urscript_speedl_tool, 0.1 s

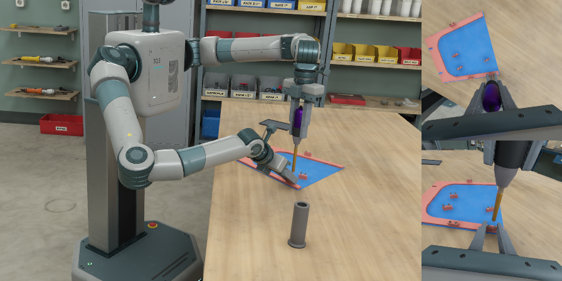R 299 603 1407, 62 62 49, 62 0 -78, 28. L 308 445 1412, 1 100 0, 63 0 -78, 34. Base. Camera 632, 2 33 94, 100 -6 0

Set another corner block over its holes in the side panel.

speedl(in_tool([-0.006, -0.001, 0.005, 0.00, 0.00, 0.00]), a=5) # right
rq_move(255) # right
speedl(in_tool([0.000, 0.000, 0.000, 0.00, 0.00, 0.00]), a=5) # left
rq_move(255) # left
set_base([0.000, 0.000, 0.00])
